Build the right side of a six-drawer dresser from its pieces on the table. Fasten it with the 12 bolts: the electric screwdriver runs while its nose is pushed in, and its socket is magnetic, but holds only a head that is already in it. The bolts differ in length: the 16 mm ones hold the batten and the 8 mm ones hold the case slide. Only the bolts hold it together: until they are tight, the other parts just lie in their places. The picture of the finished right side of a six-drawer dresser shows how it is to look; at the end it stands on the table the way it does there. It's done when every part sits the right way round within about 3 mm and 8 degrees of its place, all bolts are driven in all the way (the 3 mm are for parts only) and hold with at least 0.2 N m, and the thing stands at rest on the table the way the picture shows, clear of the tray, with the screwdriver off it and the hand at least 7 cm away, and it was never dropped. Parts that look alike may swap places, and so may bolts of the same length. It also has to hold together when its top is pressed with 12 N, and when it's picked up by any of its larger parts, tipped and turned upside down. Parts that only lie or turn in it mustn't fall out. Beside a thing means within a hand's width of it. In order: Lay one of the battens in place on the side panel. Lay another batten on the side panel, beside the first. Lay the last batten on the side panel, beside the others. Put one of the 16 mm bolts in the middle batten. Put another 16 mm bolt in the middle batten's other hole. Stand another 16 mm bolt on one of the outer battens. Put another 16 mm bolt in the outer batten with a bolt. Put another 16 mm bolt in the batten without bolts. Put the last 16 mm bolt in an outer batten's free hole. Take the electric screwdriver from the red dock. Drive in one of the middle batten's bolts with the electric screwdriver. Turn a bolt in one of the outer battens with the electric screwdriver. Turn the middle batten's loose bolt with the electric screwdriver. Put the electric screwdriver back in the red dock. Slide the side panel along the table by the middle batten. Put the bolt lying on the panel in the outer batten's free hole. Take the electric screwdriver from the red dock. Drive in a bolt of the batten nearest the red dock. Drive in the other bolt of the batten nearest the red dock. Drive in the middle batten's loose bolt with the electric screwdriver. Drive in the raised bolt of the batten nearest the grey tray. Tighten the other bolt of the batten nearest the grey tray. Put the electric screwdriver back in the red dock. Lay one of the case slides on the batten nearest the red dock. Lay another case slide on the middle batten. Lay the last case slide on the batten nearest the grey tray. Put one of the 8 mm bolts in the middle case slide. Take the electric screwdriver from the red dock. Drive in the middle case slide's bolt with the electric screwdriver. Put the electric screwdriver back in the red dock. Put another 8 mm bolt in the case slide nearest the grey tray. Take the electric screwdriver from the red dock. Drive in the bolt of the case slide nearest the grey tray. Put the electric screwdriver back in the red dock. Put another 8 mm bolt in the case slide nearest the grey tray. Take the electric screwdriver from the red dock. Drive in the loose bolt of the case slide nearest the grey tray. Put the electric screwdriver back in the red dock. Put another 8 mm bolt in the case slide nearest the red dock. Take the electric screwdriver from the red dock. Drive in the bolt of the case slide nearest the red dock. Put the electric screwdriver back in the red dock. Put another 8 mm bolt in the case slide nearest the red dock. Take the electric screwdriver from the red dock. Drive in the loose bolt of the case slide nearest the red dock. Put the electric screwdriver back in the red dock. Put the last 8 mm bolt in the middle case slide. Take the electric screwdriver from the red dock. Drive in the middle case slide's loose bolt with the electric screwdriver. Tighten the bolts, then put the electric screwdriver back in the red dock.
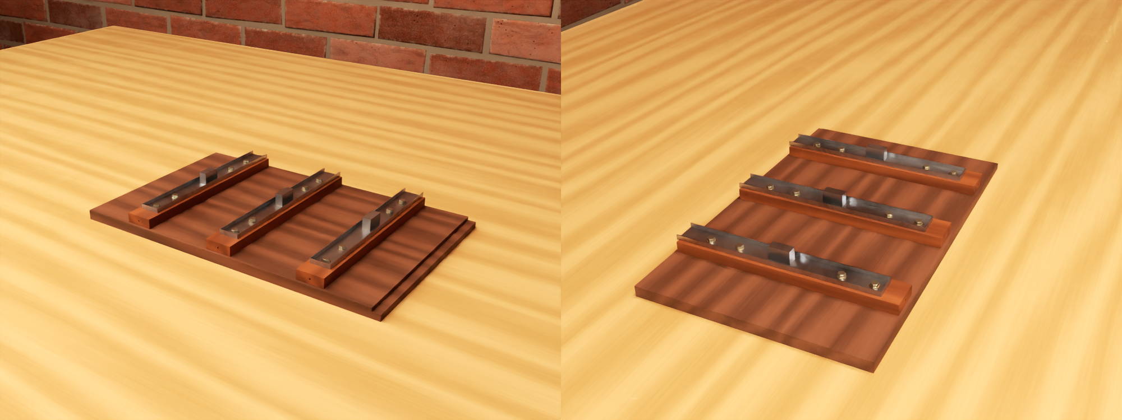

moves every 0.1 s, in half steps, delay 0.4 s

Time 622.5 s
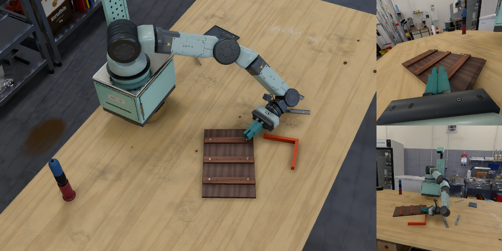C550 R533856532428516433432500574004e515793586

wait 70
R499500498500500500514
R499500498500500500509
R500500500
hold
hold
R497486499
R497468497502500499540
R483460488505502496540
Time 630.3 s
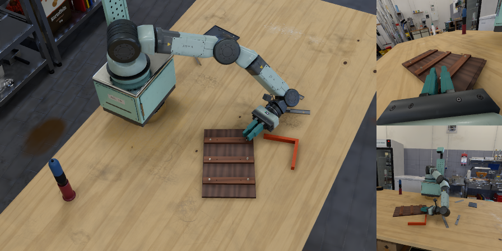C550 R533856532428516433432500574013e515793586

R462464475507506492540
R438470460511510486530e507402506
R421474452514512483500
R411472449515514480500
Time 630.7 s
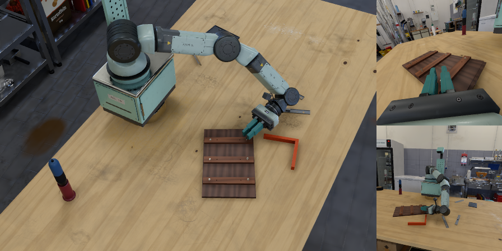C550 R533853532428517433432500574018e516789587

R406472448515514480500
R406472448515514480500
R406474448515514480500
R407474450514514478500
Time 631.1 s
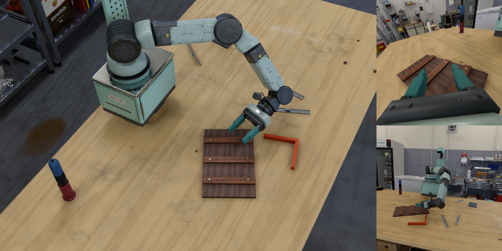C550 R521846525426528439437500577062e518769588

R406474453514512478500
R404472454512512479500
R403472456512514479500e465426448
R406472462512514479500
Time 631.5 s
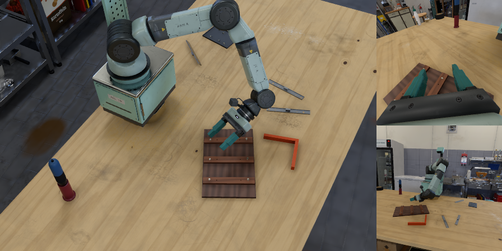C550 R502841514426544450445501583062e515748581

R403472461512514477500
R403474461510512478500
R401474462510512478500
R400474464510512478500
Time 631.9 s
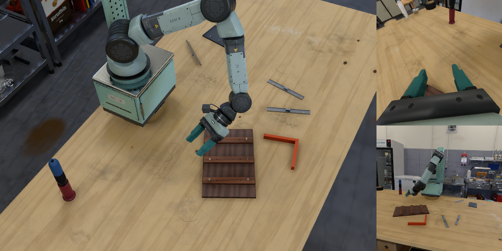C550 R482835505430559461452501588062e509732571

R403474465508512479500
R402474468508512479500
R403474470508512479500
R400472473508514479500
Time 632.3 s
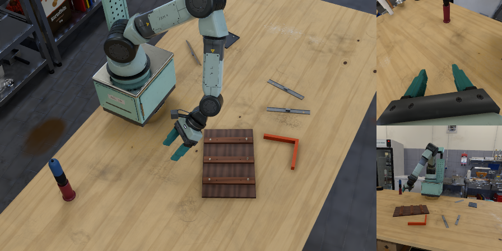C550 R462830498437573473461501592062e499718557

R403472476508514479500
R401472477507512477500
R399472476505512478500
R400472478505512478500
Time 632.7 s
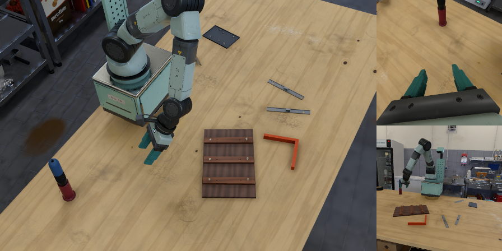C550 R441824491448583482469501595062e481706543

R398470479504514476500
R397468481504514476500
R398470483503512477500
R399472487503512477500
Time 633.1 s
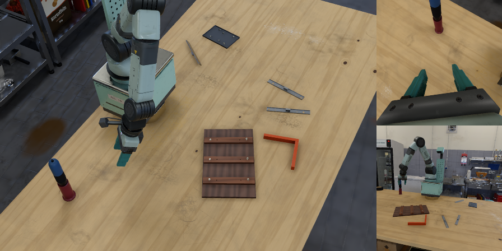C550 R421818486460591491478501598062e456696533

R398472489503512477500
R403470489503512477500
R413474492502512479500
R424480493501510482500
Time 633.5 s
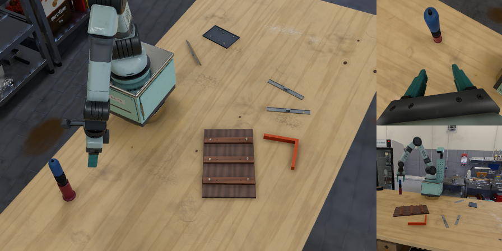C550 R400812482476597496487501599062e431691532

R438486495501508484500
R457496498501506488500
R475508498
R491510500
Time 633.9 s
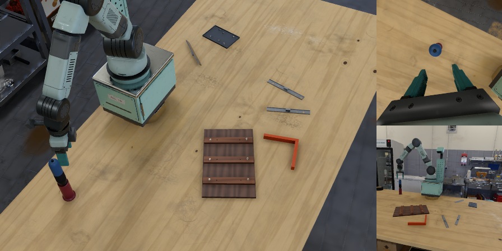C550 R380806481491600499496501600062e414692533

R496506500
hold
hold
hold
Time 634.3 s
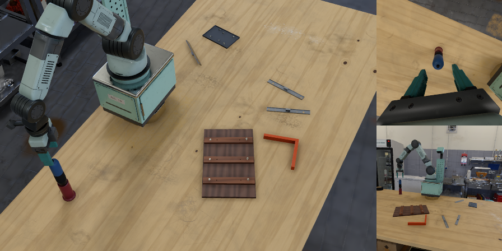C550 R371805480500600500500500600062e406694531

R500500500499500498500
hold
R500500500500500500500
hold
hold
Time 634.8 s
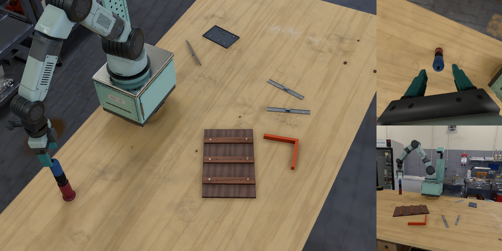C550 R370806480500600500500500600062e406694531

hold
hold
hold
hold
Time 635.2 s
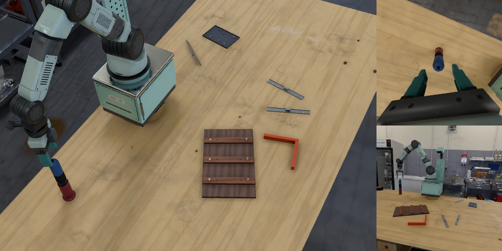C550 R370806480500600500500500600062e405694531

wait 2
R500508500
R499528498
R499550498500500500486
R499564498e488528464
R500570500
R502566499
R500554500
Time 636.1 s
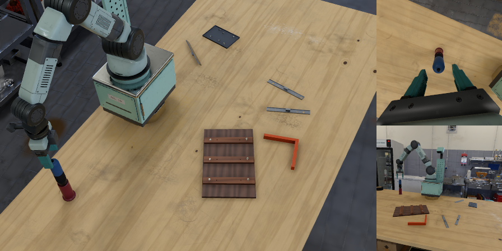C550 R370810480500600500500500600062e405695530

R501540497
R499524498
R500512500
hold
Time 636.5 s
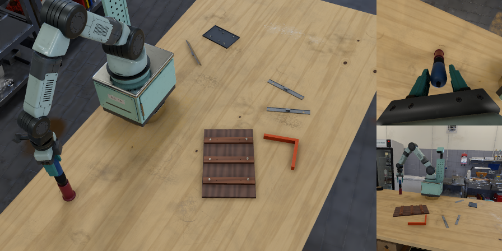C550 R370823480500600500500500600048e402701523

hold
R500500500500500500460
R500500500500500500460
R500500500500500500460
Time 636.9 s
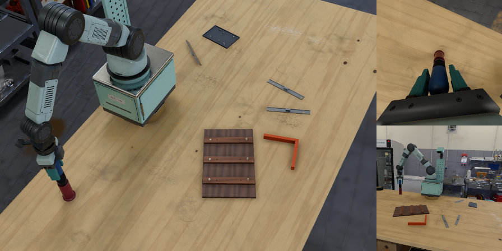C550 R370828479500600500500500600048e400704520

R500500500500500500490
R500500500500500500490
R500500500500500500490
hold
hold
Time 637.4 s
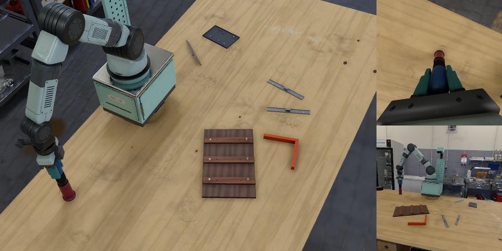C550 R370828479500600500500500600036e400704520

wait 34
R500488500
R500472500
R499452498
R499434498
R501420497
R502410499
R506408499
R512410501
